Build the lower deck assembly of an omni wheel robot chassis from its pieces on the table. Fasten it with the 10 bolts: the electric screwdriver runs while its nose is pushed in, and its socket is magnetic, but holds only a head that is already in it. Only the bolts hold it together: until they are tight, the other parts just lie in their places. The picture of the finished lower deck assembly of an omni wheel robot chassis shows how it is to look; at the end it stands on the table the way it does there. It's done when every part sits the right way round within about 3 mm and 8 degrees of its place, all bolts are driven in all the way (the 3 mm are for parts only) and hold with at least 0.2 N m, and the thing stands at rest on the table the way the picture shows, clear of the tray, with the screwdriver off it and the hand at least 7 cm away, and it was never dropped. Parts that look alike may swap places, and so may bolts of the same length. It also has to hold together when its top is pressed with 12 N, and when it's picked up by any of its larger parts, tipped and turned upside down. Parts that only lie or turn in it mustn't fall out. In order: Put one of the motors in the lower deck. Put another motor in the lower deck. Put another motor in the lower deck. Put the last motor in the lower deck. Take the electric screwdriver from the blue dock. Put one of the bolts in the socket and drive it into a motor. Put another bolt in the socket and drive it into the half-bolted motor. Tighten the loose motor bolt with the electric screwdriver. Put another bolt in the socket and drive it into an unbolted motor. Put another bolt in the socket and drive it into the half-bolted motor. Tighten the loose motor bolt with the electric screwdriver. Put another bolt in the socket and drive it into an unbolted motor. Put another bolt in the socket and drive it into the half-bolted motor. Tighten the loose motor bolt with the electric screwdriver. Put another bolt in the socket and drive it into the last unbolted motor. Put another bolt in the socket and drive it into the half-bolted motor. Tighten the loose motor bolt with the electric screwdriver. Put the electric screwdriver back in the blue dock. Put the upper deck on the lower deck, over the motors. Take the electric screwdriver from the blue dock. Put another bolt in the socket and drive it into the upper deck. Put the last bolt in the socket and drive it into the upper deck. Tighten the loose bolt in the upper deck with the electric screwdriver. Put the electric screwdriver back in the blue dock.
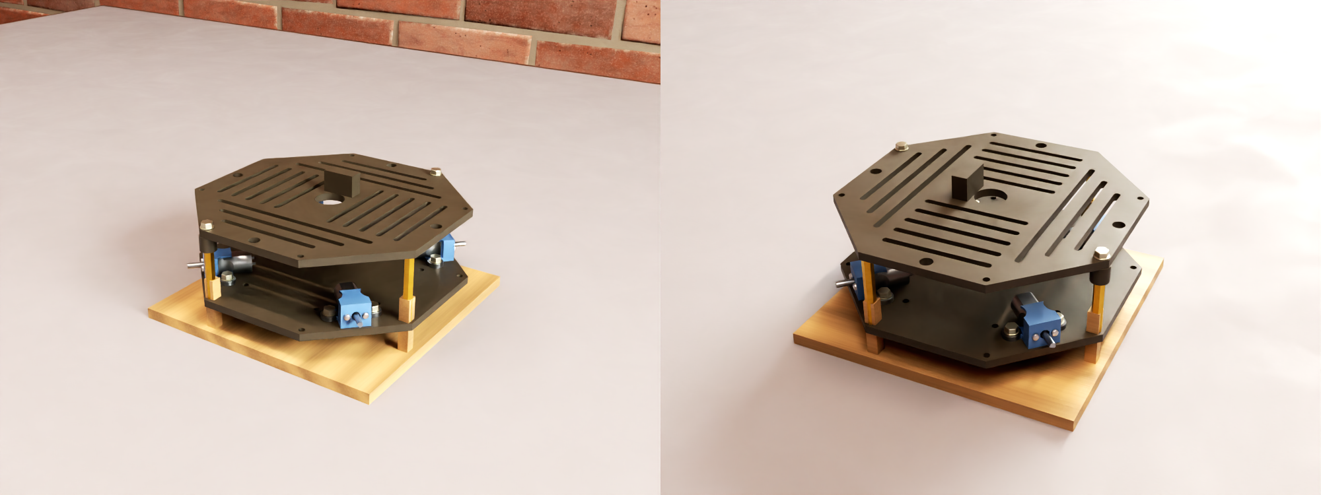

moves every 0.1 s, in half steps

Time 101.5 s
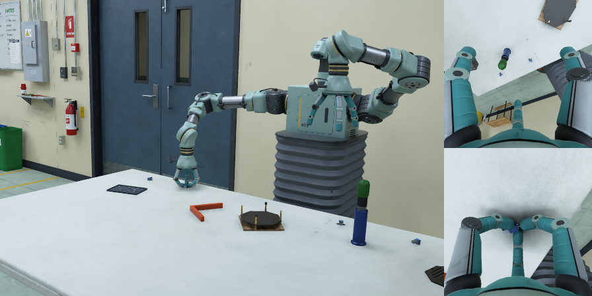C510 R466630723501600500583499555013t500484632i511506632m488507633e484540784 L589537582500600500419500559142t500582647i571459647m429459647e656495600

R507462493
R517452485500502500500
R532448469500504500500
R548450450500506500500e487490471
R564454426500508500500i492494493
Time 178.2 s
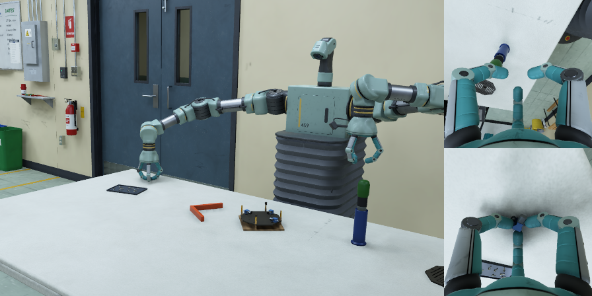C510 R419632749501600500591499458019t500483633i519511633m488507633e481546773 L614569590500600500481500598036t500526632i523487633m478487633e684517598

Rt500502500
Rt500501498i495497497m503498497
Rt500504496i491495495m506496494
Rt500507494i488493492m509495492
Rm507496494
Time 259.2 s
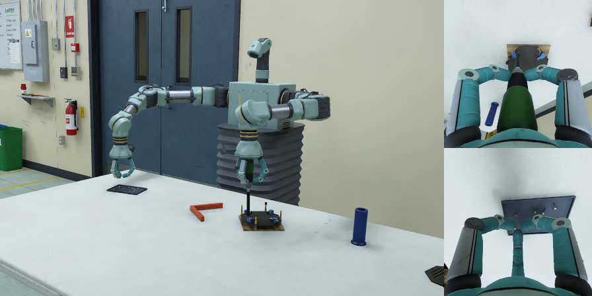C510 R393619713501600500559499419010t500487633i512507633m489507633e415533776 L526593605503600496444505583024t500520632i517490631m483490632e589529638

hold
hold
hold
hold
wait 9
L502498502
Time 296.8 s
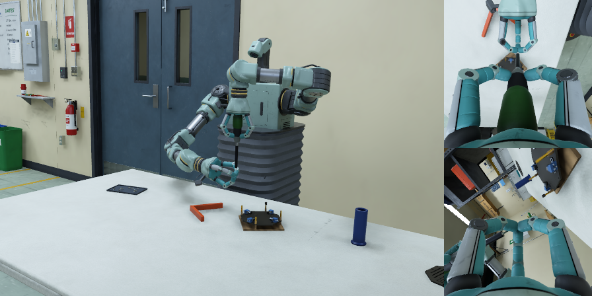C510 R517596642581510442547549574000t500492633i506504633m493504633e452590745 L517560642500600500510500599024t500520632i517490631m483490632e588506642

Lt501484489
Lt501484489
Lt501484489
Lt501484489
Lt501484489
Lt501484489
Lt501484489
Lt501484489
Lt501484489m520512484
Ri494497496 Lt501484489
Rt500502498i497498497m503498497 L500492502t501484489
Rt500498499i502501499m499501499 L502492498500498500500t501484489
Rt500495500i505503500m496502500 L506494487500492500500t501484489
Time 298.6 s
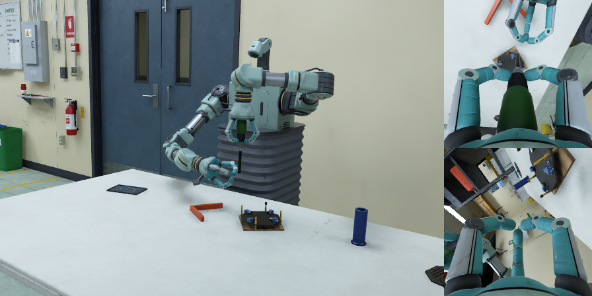C510 R514596643580513442546549574009t500487632i511506633m489506633e450588746 L521564632498600501491499600024t500520632i517490631m483490632e592510641

R411506545516504523500 L535570407502444502500t501484489
R397506554519504528500 L536572405502442502500t501484489
R387506561521504530500 L538572405502442502500t501484489
R383508562521504530500 L537570407502442502500t501484489
R381508560521504530500 L538568413502446500500t501484489
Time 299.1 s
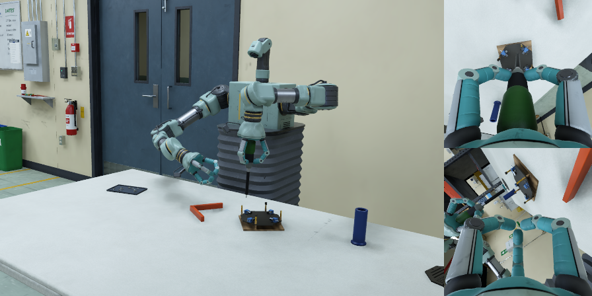C510 R495599653574534442540547579009t500487632i511507633m489506633e434576756 L527579612496600503453496588024t500520632i517490631m483490632e595520639

R382508558521504530500 L536566423502452500500t501484489m520511484
R384510558523504533500 L529560440502464500500t501484489
R384512558523504533500 L522550459500474502500t501484489
R384512558523504533500 L513536476500484502500t501484489
R384512558523504531500 L506522489t501484489
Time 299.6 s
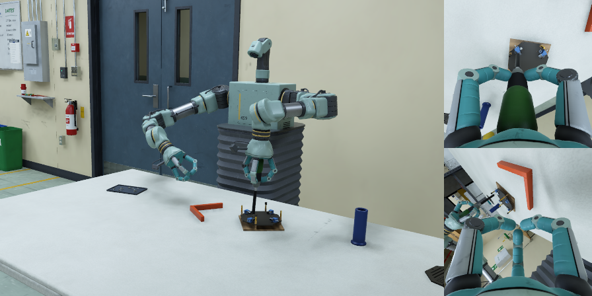C510 R471603663563557447533542585009t500487632i511507633m489506633e423562765 L533591600495600503433494574024t500519632i517490631m483490632e595528638

R384510556523506531500 L503510496t501484489
R382510556523506533500 Lt501484489
R380510555523506533500 Lt501484489
R380512555523504533500 Lt501484489
R381514553521504532500 Lt501484489
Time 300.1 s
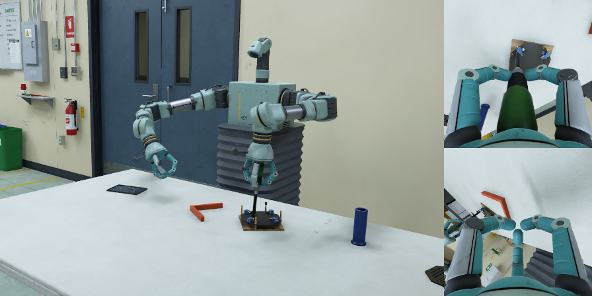C510 R447606674547576455527536589009t500487632i511507633m489506633e418551772 L533593599495600503432494573024t500519632i517490631m483490632e595529638

R379514553521504530500 Lt501484489
R379512553523504531500 Lt501484489
R379510553523506531500 Lt501484489
R382510556523506533500 Lt501484489
R384510558523506533500 Lt501484489
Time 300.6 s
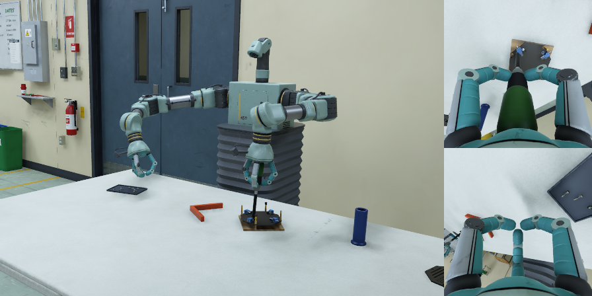C510 R425609684530589465524528593009t500487632i511507633m489506633e416544775 L533593600495600503432494573024t500519632i517490631m483490632e595529638

R386510558523504533500 Lt501484489
R388510559523504533500 Lt501484489
R388512557521504532500 Lt501484489
R390514555521504530500 Lt501484489
R404516548520504526500 Lt501484489
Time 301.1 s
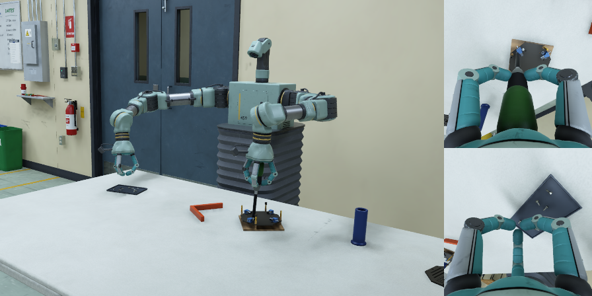C510 R399613696507598480522518596009t500487632i511507633m489506633e415539775 L533593600495600503432494573024t500519632i517490631m483490632e595529638

R420516538516504521500 Lt501484489
R446514527509502516500 Lt501484489
R468512519506502511500 Lt501484489
R486506510 Lt501484489
Lt501484489
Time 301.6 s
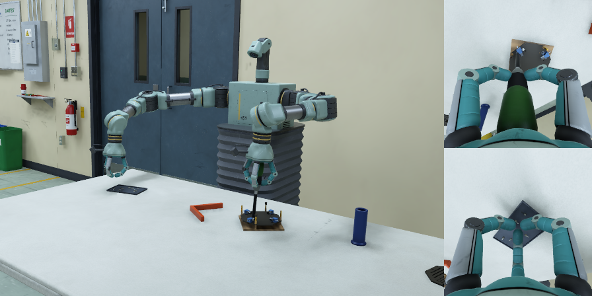C510 R388616702497599487522513597009t500487632i511507633m489506633e416539774 L533593599495600503432494573024t500519632i517490631m483490632e595529638

Lt501484489
Lt501484489
Lt501484489
Lt501484489
Lt501484489
Lt501484489
Lt501484489
Lt501484489
Lt501484489
Lt501484489
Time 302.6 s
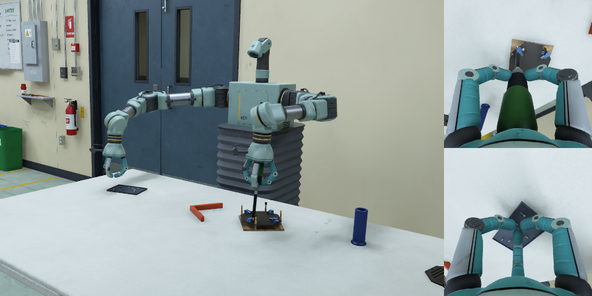C510 R387616702496599487522513597009t500487632i511507633m489506633e416539774 L533593600495600503432494573024t500519632i517490631m483490632e595529638

Lt501484489
Lt501484489
Lt501484489
Lt501484489
Lt501484489i478515481
Lt501484489
Lt501484489
Lt501484489
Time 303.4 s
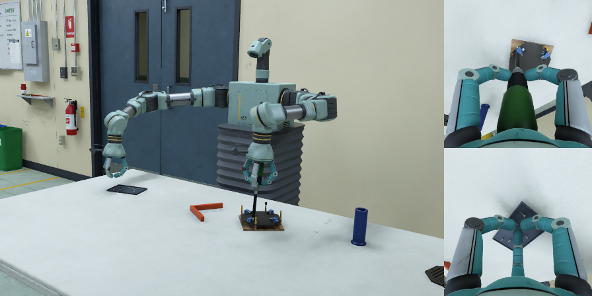C510 R387616702496599487522513597009t500487632i511507633m489506633e416539774 L533593600495600503432494573024t500520632i517490631m483490632e595529638

Lt501484489
Lt501484489
Lt501484489
Lt501484489
Lt501484489
Lt501484489
Lt501484489
Lt501484489
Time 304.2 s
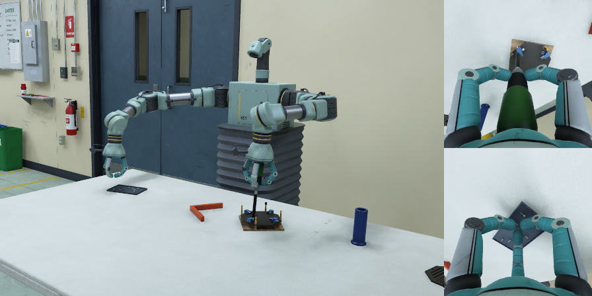C510 R387616702496599487522513597009t500487632i511507633m489506633e416539774 L533593600495600503432494573024t500520632i517490631m483490632e595529638

Lt501484489
Lt501484489
Lt501484489
Lt501484489
Lt501484489
Lt501484489
Lt501484489
Lt501484489
Lt501484489
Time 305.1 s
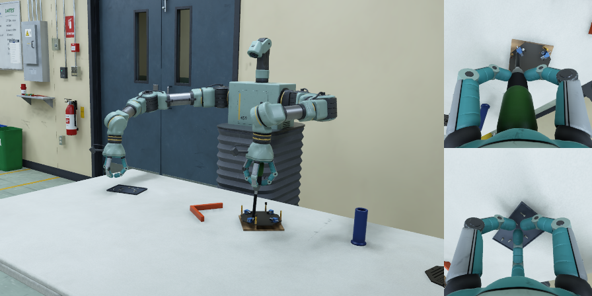C510 R387616702496599487522513597009t500487632i511507633m489506633e416539774 L533593600495600503432494573024t500520632i517490631m483490632e595529638

Lt501484489
Lt501484489
Lt501484489
Lt501484489
Lt501484489
Lt501484489
Lt501484489
L502496502t501484489
L504498503t501484489
L504500503t501484489
L504500503t501484489
L504500503t501484489
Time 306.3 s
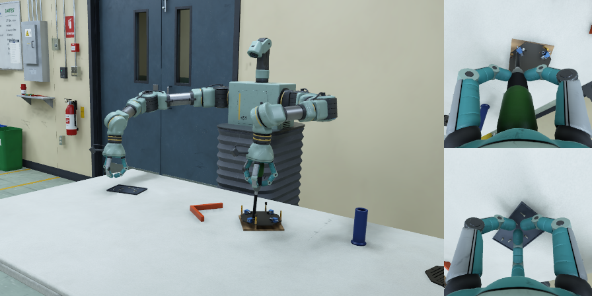C510 R387616702496599487522513597009t500487632i511507633m489506633e416539774 L533594600495600503432494573024t500520632i517490631m483490632e595529638

Lt501484489
L502498502t501484489
L502500502t501484489
L502502502t501484489
L502504500t501484489
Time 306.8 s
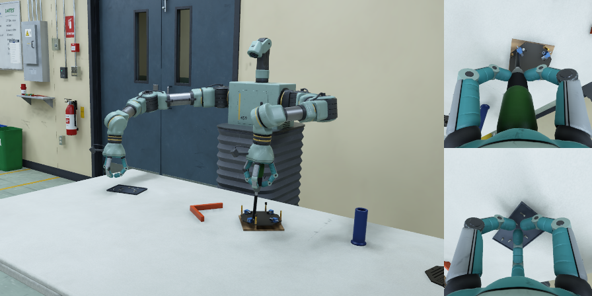C510 R387616702496599487522513597009t500487632i511507633m489506633e416539774 L533594599495600503432494573024t500520632i517490631m483490632e595530638

Lt501484489
L502496502t501484489
Lt501484489
Lt501484489
Lt501484489
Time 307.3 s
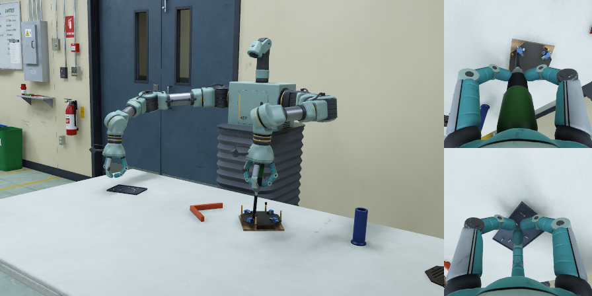C510 R387617702496599487522513597009t500487632i511507633m489506633e416539773 L533594599495600503432494573024t500520632i517490631m483490632e595530638

Lt501484489
Lt501484489
Lt501484489
Lt501484489
Lt501484489
Lt501484489
Lt501484489
Lt501484489
Lt501484489
Lt501484489
Lt501484489
Lt501484489
Lt501484489
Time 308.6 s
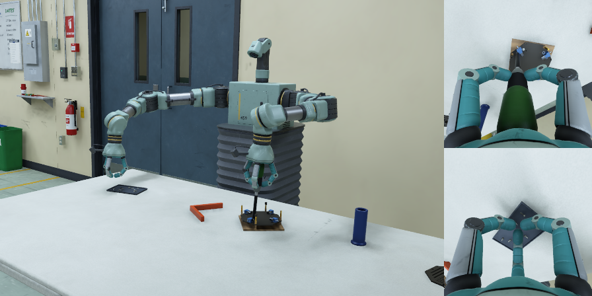C510 R387616702496599487522513597009t500487632i511507633m489506633e416539774 L533594599495600503432494573024t500520632i517490631m483490632e595530638

Lt501484489
Lt501484489
Lt501484489
Lt501484489
Lt501484489m519511485
Lt501484489
Lt501484489
Lt501484489
Lt501484489
Lt501484489
Lt501484489
Lt501484489
Lt501484489
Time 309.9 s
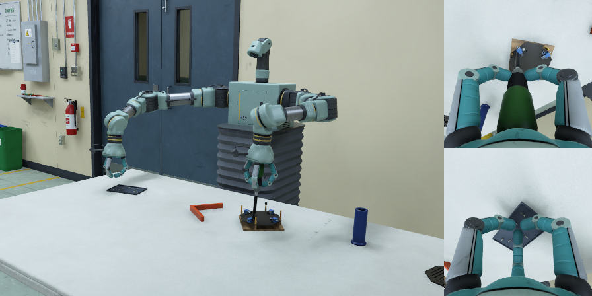C510 R387616702496599487522513597009t500487632i511507633m489506633e416539774 L533594599495600503432494573024t500520632i517490631m483490632e595530638

Lt501484489
Lt501484489
Lt501484489
Lt501484489
Lt501484489
Lt501484489
Lt501484489
Lt501484489
Lt501484489
L502494500t501484489
Lt501484489
Lt501484489
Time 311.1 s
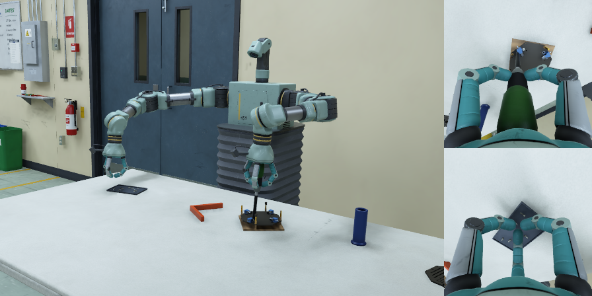C510 R387616702496599487522513597009t500487632i511507633m489506633e416539774 L533594599495600503432494573024t500520632i517490631m483490632e595530638

L500494502t501484489
Lt501484489
L500494500t501484489
Lt501484489
L502496500t501484489
L502498502t501484489
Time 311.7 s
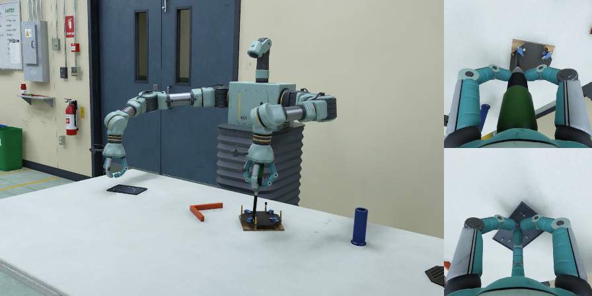C510 R387616702496599487522513597009t500487632i511507633m489506633e416539774 L533594599495600503432494573024t500520632i517490631m483490632e594529638

L502500502t501484489
L501502504t501484489
L501504504t501484489
L501504504t501484489
Lt501484489
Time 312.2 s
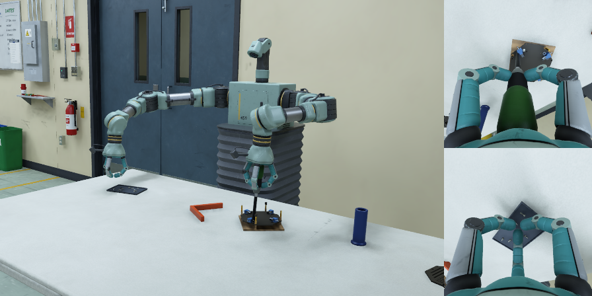C510 R387616702496599487522513597009t500487632i511507633m489506633e416539774 L533595599495600503432494573024t500520632i517490631m483490632e594530638

Lt501484489
Lt501484489
L503496505t501484489
Lt501484489
Lt501484489
L504496503t501484489
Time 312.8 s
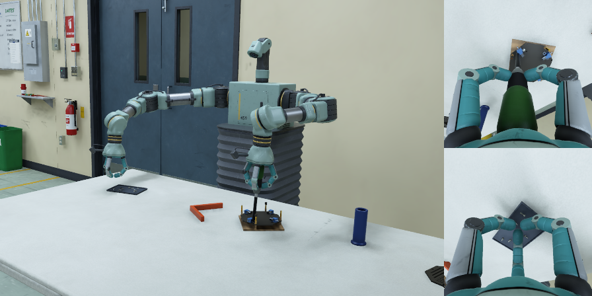C510 R387616702496599487522513597009t500487632i511507633m489506633e416539774 L533596599495600503432494573024t500520632i517490631m483490632e595530638

Lt501484489
Lt501484489
Lt501484489
L501498504t501484489
Lt501484489
Lt501484489
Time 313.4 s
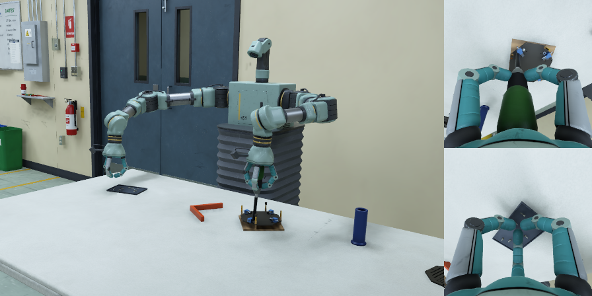C510 R387616702496599487522513597009t500487632i511507633m489506633e416539774 L533596599495600503432494573024t500520632i517490631m483490632e595530638

L500496502t501484489
Lt501484489
L502496500t501484489
Lt501484489
Lt501484489
L504496503t501484489
Lt501484489
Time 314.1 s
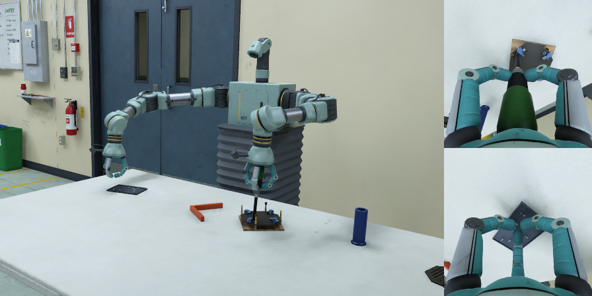C510 R387616702496599487522513597009t500487632i511507633m489506633e416539774 L533596599495600503432494573024t500520632i517490631m483490632e595530638

L501496504t501484489
L499498504t501484489
Lt501484489
L500498502t501484489
Lt501484489
Lt501484489
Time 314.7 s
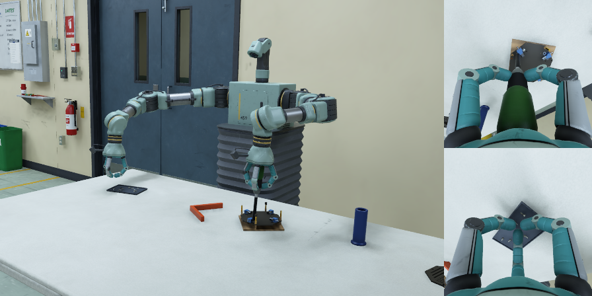C510 R387616702496599487522513597009t500487632i511507633m489506633e416539773 L533596599495600503432494573024t500520632i517490631m483490632e595530638

L502498500t501484489
L504500501t501484489
L504500503t501484489
Lt501484489
L502496502t501484489
L502498502t501484489
Lt501484489
hold
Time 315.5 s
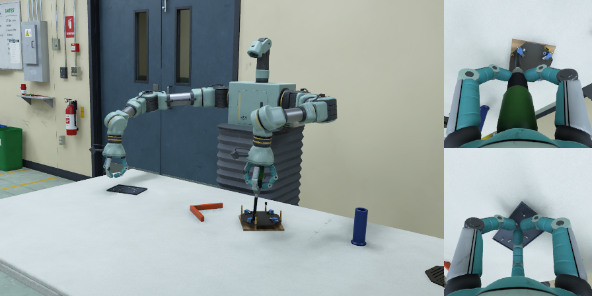C510 R387616702496599487522513597009t500487632i511507633m489506633e416539773 L533596599495600503432494573024t500520632i517490631m483490632e595531638

hold
Lt501484488
Lt501484488
Lt501484489
Lt501484489
Lt501484489
Lt501484488
Lt501484488
Lt501484489
Lt501484489
hold
Lt501484488
Lt501484488
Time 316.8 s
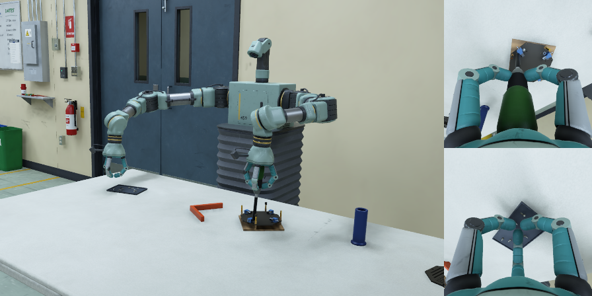C510 R387616702496599487522513597009t500487632i511507633m489506633e416539773 L533596599495600503432494573024t500520632i517490631m483490632e595530638

Lt501484489
Lt501484489
Lt501484489
Lt501484488
Lt501484488
Lt501484489
Lt501484489
Lt501484489
Lt501484489
Lt501484489
Lt501484489
Lt501484489m519510485
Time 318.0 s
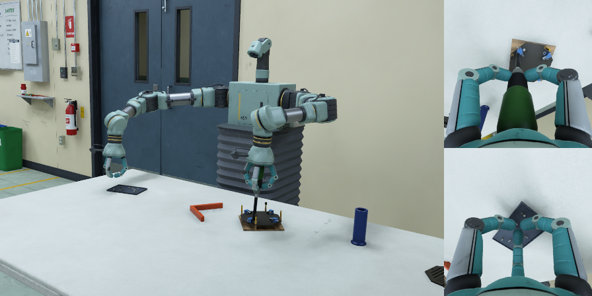C510 R387616702496599487522513597009t500487632i511507633m489506633e416539773 L533596599495600503432494573024t500520632i517490631m483490632e595530638

Lt501484489
Lt501484489
Lt501484489
L504502503t501484489
L504504503t501484489
L502506502t501484489
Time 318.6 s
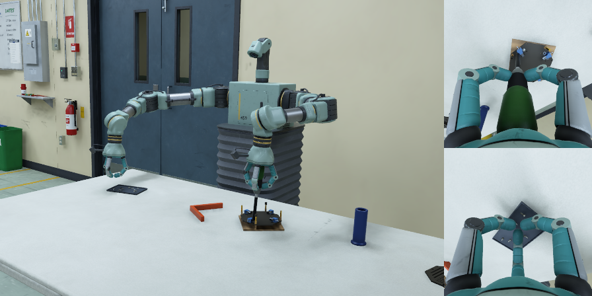C510 R387616702496599487522513597009t500487632i511507633m489506633e416539773 L533596599495600503432494573024t500520632i517490631m483490632e595531638

L502510502t501484489
L502512502
Lt501484488
Lt501484488
Lt501484488m520511484
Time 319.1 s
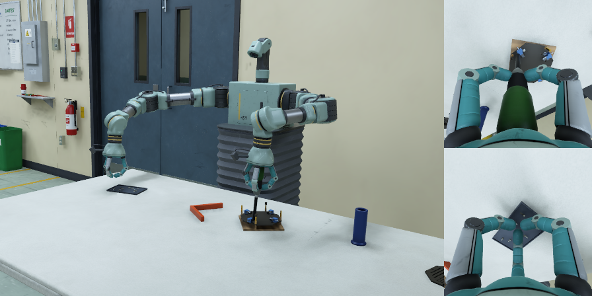C510 R387616702496599487522513597009t500487632i511507633m489506633e416539773 L533597599494600503432494573024t500520631i517490631m483490632e595531638

Lt501483488i477515480
L502506502t501483488
Lt501483488
Lt501483488i477515481
Lt501483488
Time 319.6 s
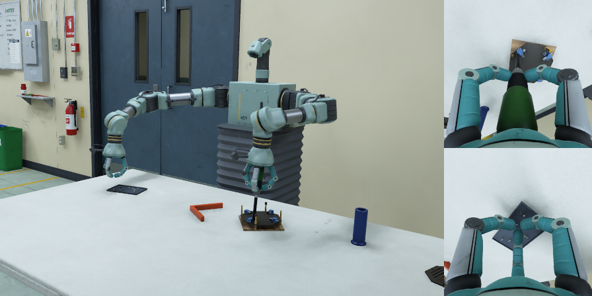C510 R387616702496599487522513597009t500487632i511507633m489506633e416539773 L533597599495600503432494573024t500520631i517490631m483490632e595531638

Lt501483488
L502506502t501483488
Lt501483488
Lt501483488
Lt501483488
